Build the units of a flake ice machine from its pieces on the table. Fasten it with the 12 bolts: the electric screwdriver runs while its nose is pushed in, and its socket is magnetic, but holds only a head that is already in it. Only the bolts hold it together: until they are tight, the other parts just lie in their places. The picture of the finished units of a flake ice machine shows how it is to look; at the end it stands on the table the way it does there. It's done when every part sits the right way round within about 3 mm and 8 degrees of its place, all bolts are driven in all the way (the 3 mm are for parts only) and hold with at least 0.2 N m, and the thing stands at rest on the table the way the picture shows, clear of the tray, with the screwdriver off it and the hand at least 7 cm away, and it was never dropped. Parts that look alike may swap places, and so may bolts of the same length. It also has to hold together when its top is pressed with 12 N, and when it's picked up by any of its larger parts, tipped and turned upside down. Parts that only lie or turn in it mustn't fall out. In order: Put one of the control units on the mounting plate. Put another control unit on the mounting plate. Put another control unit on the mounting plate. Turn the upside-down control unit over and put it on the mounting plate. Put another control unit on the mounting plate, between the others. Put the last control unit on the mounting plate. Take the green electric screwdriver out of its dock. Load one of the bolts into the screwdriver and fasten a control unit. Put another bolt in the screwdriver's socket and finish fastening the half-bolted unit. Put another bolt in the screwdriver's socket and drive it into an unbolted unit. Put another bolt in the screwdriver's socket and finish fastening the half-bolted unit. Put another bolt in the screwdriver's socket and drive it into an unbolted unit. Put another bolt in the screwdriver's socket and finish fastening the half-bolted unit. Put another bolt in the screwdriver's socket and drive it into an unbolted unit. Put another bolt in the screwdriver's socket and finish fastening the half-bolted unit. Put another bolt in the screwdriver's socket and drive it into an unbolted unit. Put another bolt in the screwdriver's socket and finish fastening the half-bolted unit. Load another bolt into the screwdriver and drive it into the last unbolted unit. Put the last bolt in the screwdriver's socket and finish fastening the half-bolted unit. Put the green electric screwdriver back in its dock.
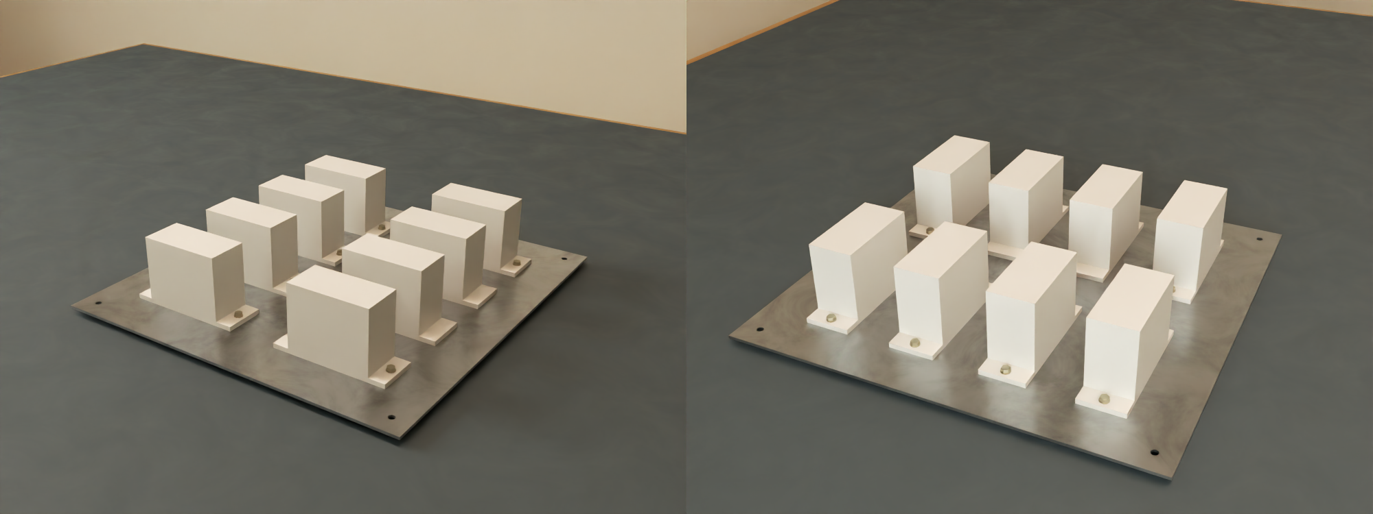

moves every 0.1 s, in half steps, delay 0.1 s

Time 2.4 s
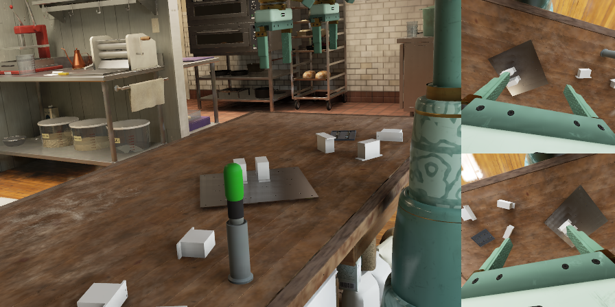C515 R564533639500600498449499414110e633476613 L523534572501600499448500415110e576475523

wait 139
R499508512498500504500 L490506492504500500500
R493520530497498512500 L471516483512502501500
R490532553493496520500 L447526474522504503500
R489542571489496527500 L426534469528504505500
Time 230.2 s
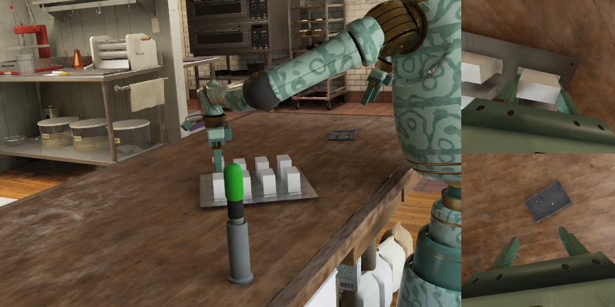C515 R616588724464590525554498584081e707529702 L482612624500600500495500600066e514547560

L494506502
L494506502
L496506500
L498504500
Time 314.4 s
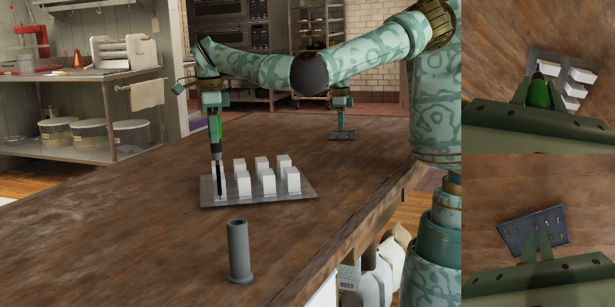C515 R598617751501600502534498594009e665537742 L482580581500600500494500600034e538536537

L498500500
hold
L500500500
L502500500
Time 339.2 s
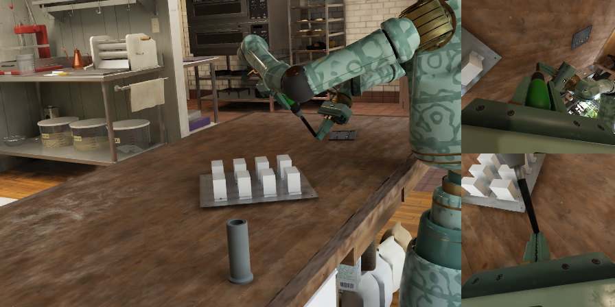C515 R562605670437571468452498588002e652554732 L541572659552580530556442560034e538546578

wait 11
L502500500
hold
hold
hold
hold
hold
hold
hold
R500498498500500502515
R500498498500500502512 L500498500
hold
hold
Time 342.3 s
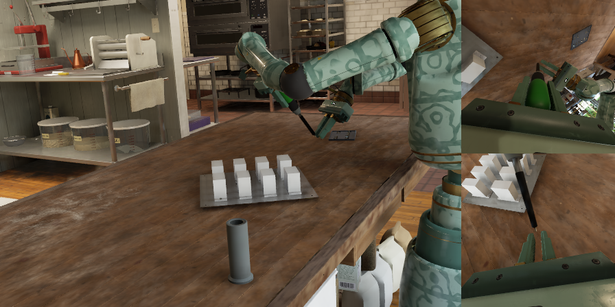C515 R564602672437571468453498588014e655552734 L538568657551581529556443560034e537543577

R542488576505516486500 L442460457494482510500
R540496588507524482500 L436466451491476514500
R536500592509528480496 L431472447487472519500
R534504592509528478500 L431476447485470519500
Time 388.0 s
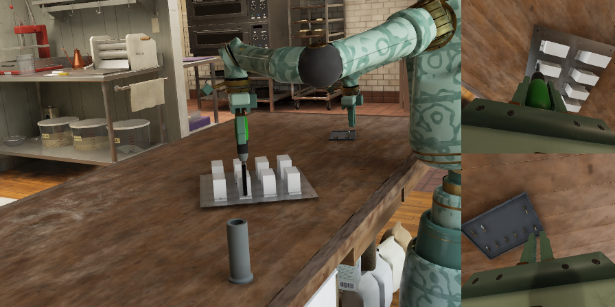C515 R611616760507599515543484589009e673535742 L499582582498600499494500600034e542531524

hold
hold
hold
hold
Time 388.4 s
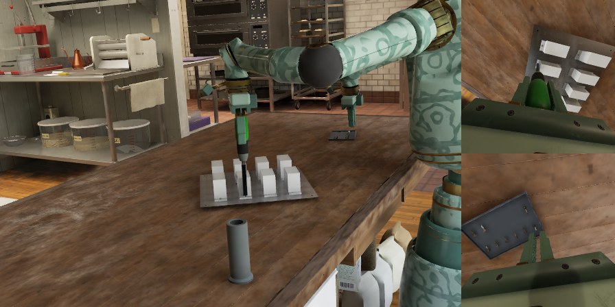C515 R611616760507599515543484589009e673535742 L500582582498600499494501600034e542531524

hold
L500506500
L500508500
hold
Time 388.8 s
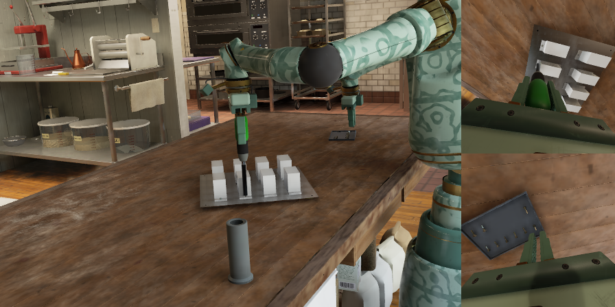C515 R611616760507599515543484589009e673535742 L499582582498600499494501600034e542531524

hold
hold
L502508498
hold
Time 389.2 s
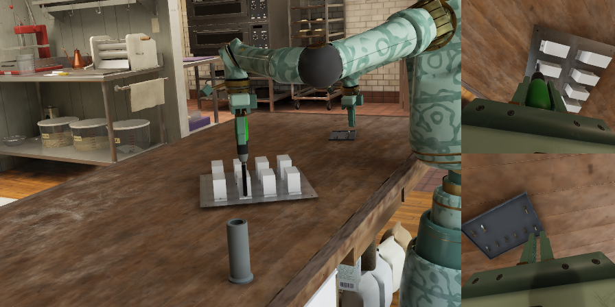C515 R611616760507599515543484589009e673535742 L499583582498600499494501600034e542531524

R500500498500500498500
R498504498498498494500 L500506500
R496508500496496492500 L500508500
R498510500496496492500
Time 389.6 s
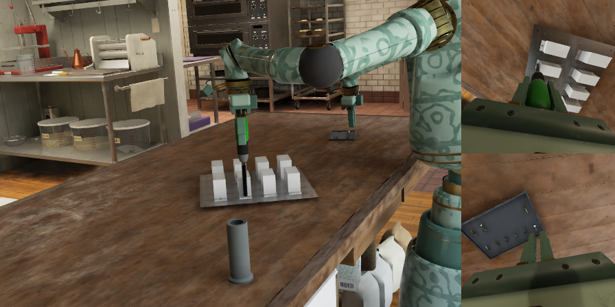C515 R611616760509599514543483589009e672535742 L500583582498600500494500600034e543531524

R500510500498498494500
R500510500500498494500
R500510500 L500508500
R500508500
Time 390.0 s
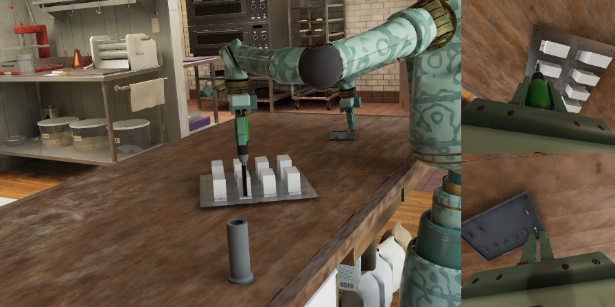C515 R610619760513598512540483590009e668537742 L500583582498600499494500600034e543531524

R500508500
R500506500
R500504500
R500504498 L502508500
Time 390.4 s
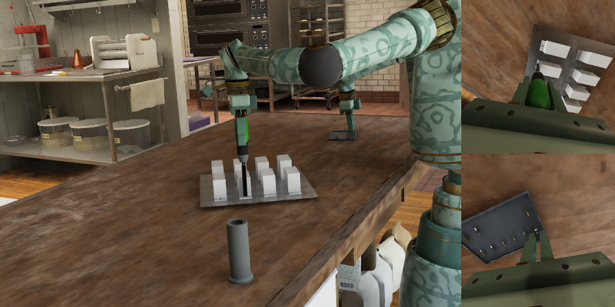C515 R610621760514598512540483590009e667538742 L499583582498600499494501600034e542531524

R500504498
R500504498
R500504498 L500508498
R498506500
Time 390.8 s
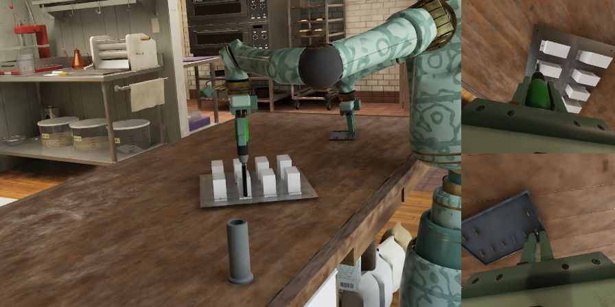C515 R610622760514598513540483590009e667538741 L500583582498600499494501600034e543531524

R498506500
R500498500
hold
hold
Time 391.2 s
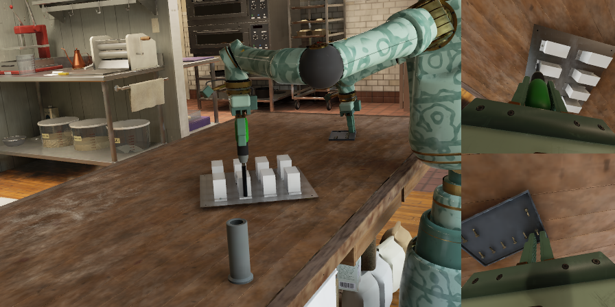C515 R610622760514598513540483590009e667538741 L500583582498600500494500600034e543531524

hold
hold
hold
R498500500500500500503
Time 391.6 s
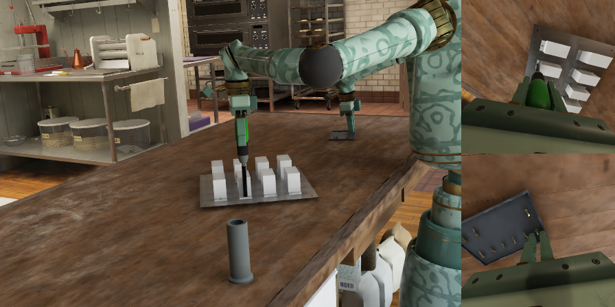C515 R610622760514598512540483590009e667538741 L499584582498600500494500600034e543531524

R498500500498500500503 L500508500
R500502498498500500495
hold
R500500500
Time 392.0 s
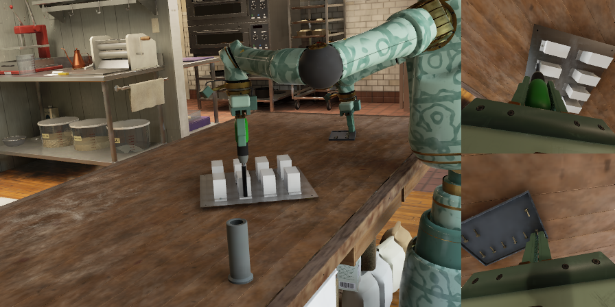C515 R610622760514598512540484590004e667538741 L499584582498600499494501600034e543531524

L502508500
R498500500
R494502500498500502500
R494502500496500506500 L500508500
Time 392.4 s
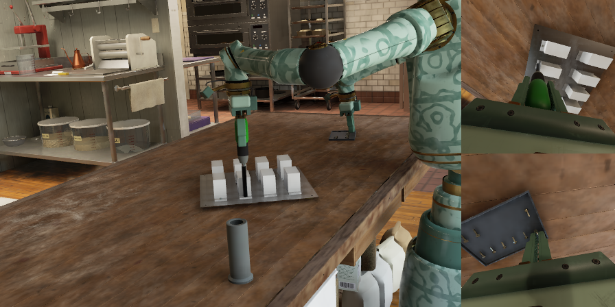C515 R610622760514598512540484590004e667539741 L499584582498600499493500600034e543531524

R494504500492500510500
R494504500491500514500
R494504500489500517500
R496504500491500516500
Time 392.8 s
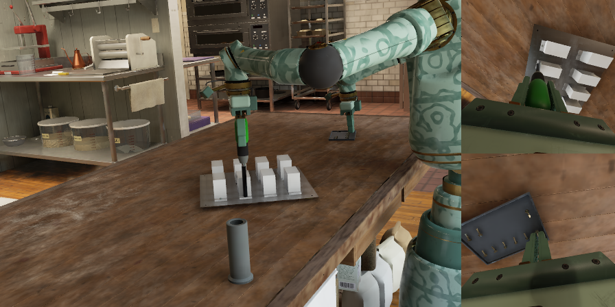C515 R609622760506600506540492591004e671539741 L499584582498600499494500600034e543531524

R496502500494500510500 L500510500
R498502500498500504495
R498502500500500500500
hold
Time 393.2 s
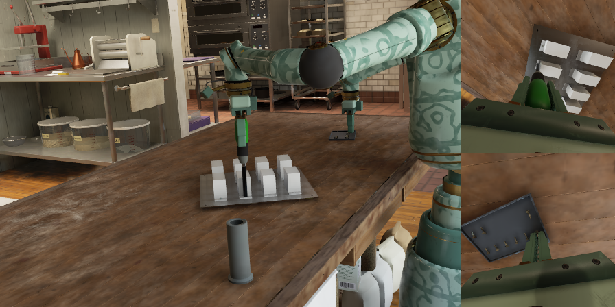C515 R609622760499600502541498591002e672538742 L499584582498600499494500600034e543531524

hold
hold
hold
hold
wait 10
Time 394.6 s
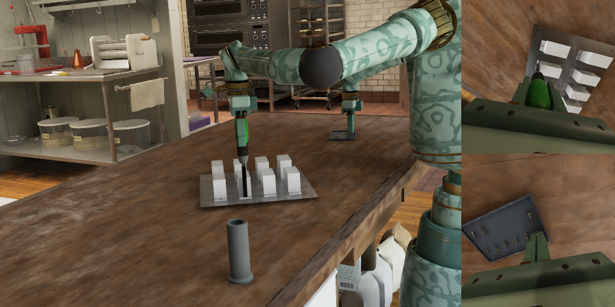C515 R609622760500600502541498591002e672539741 L499584582498600499494500600034e543531524

hold
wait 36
R500500500 L500506500
R496488490500498502500 L500488498
R487474477502494504500 L502466494
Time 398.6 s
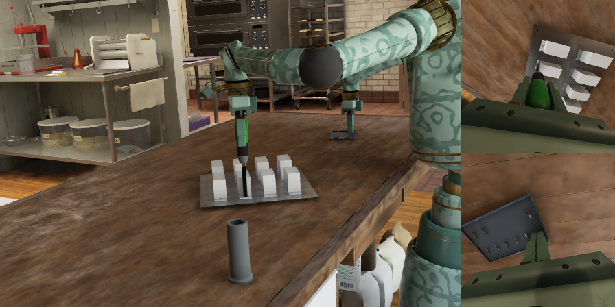C515 R609622759499600502540498592002e673538742 L499583582499600499494501600034e542531524

R476464451504486510500 L502434490502502500500
R469462429505478518500 L503404488
R460468418505474522500 L506392494506508500500
R456476416505472522500 L508390504512518497500
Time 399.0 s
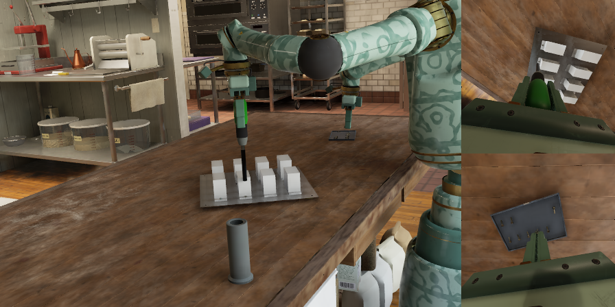C515 R603615748490599505529498596002e676536742 L500569580499600501495499600033e542526523

R454478410505472524500 L513392521516524495500
R456480408503472524500 L518396539516524493500
R456480408501472524500 L519410563516524493500
R456480410499472524500 L516426581516524493500
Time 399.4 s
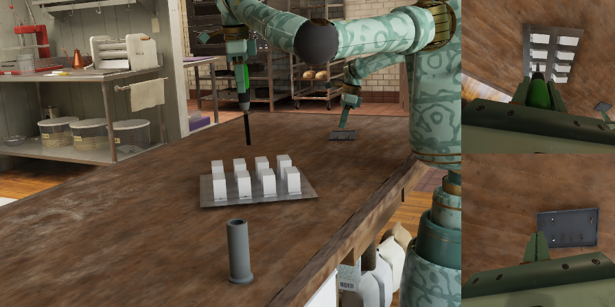C515 R593611729472596505509497600002e676537742 L503547586503599512512488599034e541519524

R453482406499472524500e480514497 L518446593516524493500
R453484404499472524500 L523464597516524493500
R455484404497472524500 L529480603516524491500
R457488406495472524500 L533490609516524491500
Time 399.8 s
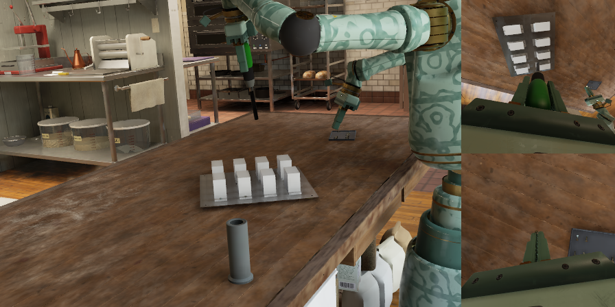C515 R583607710456590498489497599002e672541741 L507537606512597521528476593034e535515537

R456488408493472524500 L539504610516524491500
R454490408493474522500 L545518604516524489500
R451494406493474522500 L547532598514524489500
R454498408493474522500 L544540590514522489500
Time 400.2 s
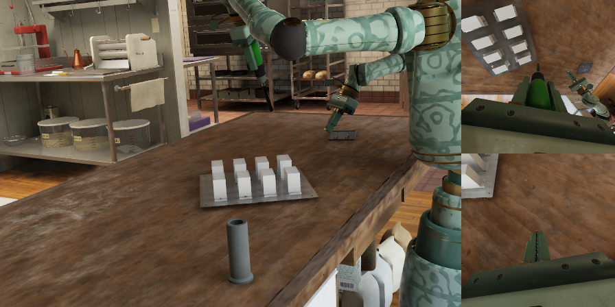C515 R573605690443581484470498595002e665547738 L516539629524593528542464584034e531518553

R456496418491476520500 L548548584513522487500
R461494430493478516500 L552556576513522487500
R472498449494486510500 L553562566511522487500
R480502465496492506500 L553566558509522486500
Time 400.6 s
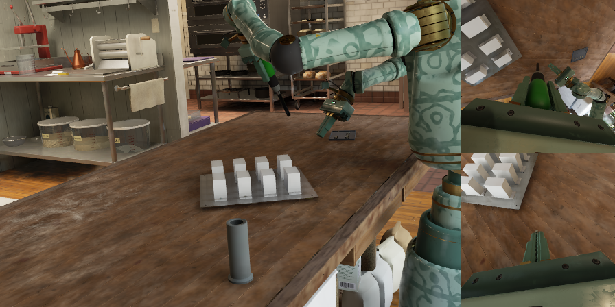C515 R563604673437572469454498589002e656554734 L526550646537588531551453572034e531527567

R491502482 L552566550509520486500
L548564540509518488500
L539554530506512492500
L531542521504506496500
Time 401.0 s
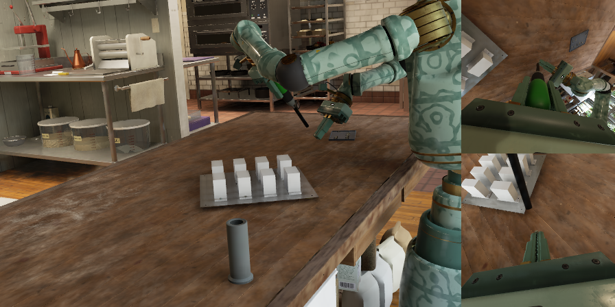C515 R561605670437570467452498588002e653555732 L536564656550581529556444561034e535539576

L518524509
L508508502
hold
hold
